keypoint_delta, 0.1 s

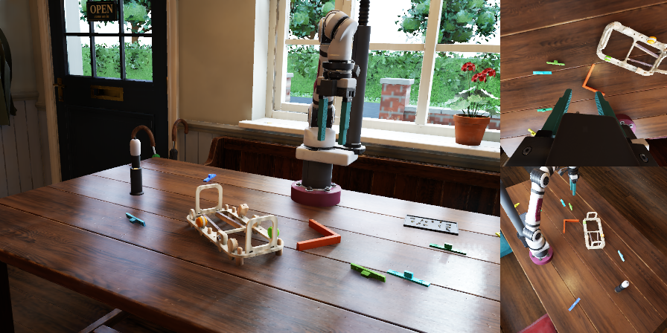R 196 178 1007, -1 100 1, -71 -1 70, 46. Camera 471, 1 24 97, 100 -3 0

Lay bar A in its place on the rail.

R547519482498499492506501499
